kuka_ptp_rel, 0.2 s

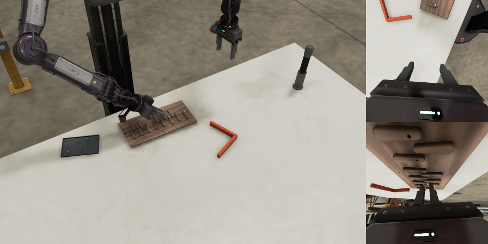R joints 45 33 -103 81 -10 4 31, 387 23 50, 11 72 -68, -99 4 -12, 12. L joints 103 71 -122 115 -70 -5 52, 390 329 253, 0 -1 -100, -98 -17 0, 68. Torso joints 883. Base. Camera 1350 -430 1148, -59 34 -74, 50 86 0

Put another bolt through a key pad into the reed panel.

R: PTP_REL {A1 3.69, A2 4.64, A3 0.00, A4 7.83, A5 -5.06, A6 -5.44, A7 2.83}
